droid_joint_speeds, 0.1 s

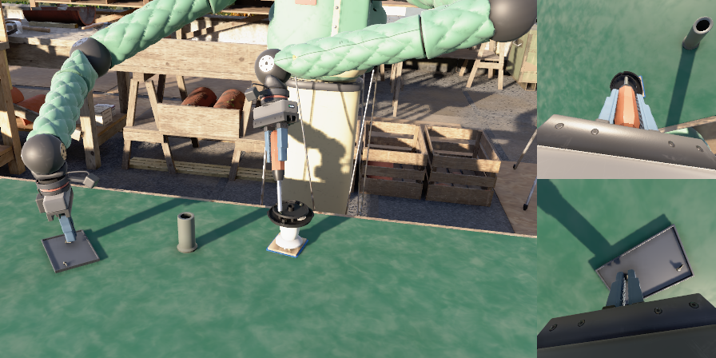R joints 46 51 -57 77 73 -81 -98, 815 -493 26, -6 12 -99, 90 44 0, 7. L joints 89 22 -109 117 52 -87 62, 671 -34 214, 47 16 -87, -53 -74 -42, 29. Torso joints 787. Base. Camera 1753 144 668, -89 -16 -42, -19 98 3

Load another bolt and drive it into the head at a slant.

[0.00, 0.00, 0.00, 0.01, 0.00, 0.00, 0.00, 0.92, 0.04, 0.00, 0.03, 0.06, 0.01, -0.07, 0.04, 1.00, 0.000, 0.000, 0.000, 0.00]
